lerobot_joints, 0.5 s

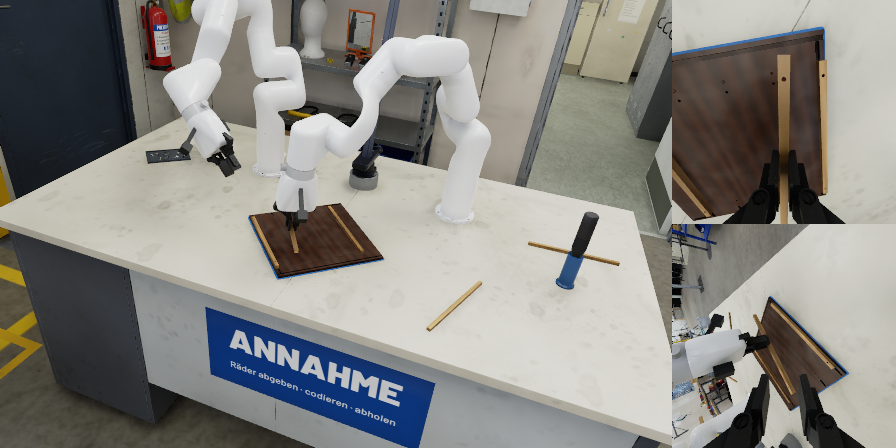R joints 50 -27 -57 147 32 45 -12, 449 -258 200, 18 68 -71, -19 -68 -71, 30. L joints 57 26 -18 107 21 46 60, 473 -55 93, -3 -13 -99, 55 -83 9, 8. Camera 1533 415 805, -81 -26 -52, -35 93 7
{"right_j1.pos": 50.2, "right_j2.pos": -27.2, "right_j3.pos": -57.0, "right_j4.pos": 147.1, "right_j5.pos": 31.7, "right_j6.pos": 44.6, "right_j7.pos": -12.3, "right_grip.pos": 34, "left_j1.pos": 57.2, "left_j2.pos": 26.3, "left_j3.pos": -18.2, "left_j4.pos": 107.3, "left_j5.pos": 20.7, "left_j6.pos": 46.2, "left_j7.pos": 60.2, "left_grip.pos": 9}

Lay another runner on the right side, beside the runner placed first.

{"right_j1.pos": 50.0, "right_j2.pos": -27.2, "right_j3.pos": -57.2, "right_j4.pos": 146.9, "right_j5.pos": 31.5, "right_j6.pos": 45.0, "right_j7.pos": -12.5, "right_grip.pos": 34, "left_j1.pos": 62.6, "left_j2.pos": 33.5, "left_j3.pos": -20.9, "left_j4.pos": 103.9, "left_j5.pos": 16.4, "left_j6.pos": 45.6, "left_j7.pos": 76.1, "left_grip.pos": 0}
